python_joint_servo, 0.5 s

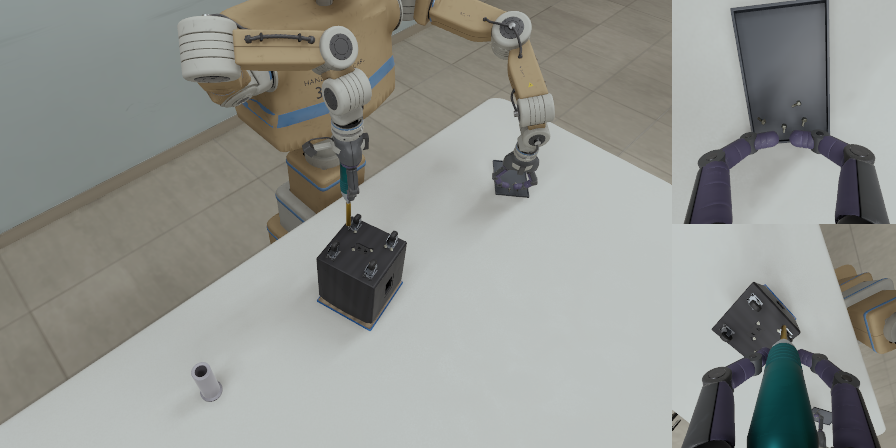R joints 141 29 -118 115 -69 37 23, 346 -224 310, 1 2 -100, -86 51 0, 25, tips 0 -22 146, 0 20 146. L joints 90 20 -126 60 -63 15 -10, 457 319 17, -7 10 -99, 81 59 0, 11, tips 0 14 130, 0 -13 131. Torso joints 490. Base. Camera 875 -719 1038, -49 43 -76, 67 74 -2
right.servo_j([2.458, 0.509, -2.055, 2.013, -1.211, 0.647, 0.406])
right.gripper.move(0.025)
right.move_thumb(0.000, -0.022, 0.146)
right.move_index(0.000, 0.020, 0.146)
left.servo_j([1.565, 0.341, -2.206, 1.053, -1.102, 0.259, -0.167])
left.gripper.move(0.011)
left.move_thumb(0.000, 0.014, 0.130)
left.move_index(0.000, -0.013, 0.131)
torso.move(0.490)
base.move(0.000, 0.000, 0.000)

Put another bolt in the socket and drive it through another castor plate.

right.servo_j([2.440, 0.508, -2.055, 2.021, -1.203, 0.627, 0.417])
right.gripper.move(0.011)
right.move_thumb(0.000, 0.005, 0.134)
right.move_index(0.000, -0.017, 0.125)
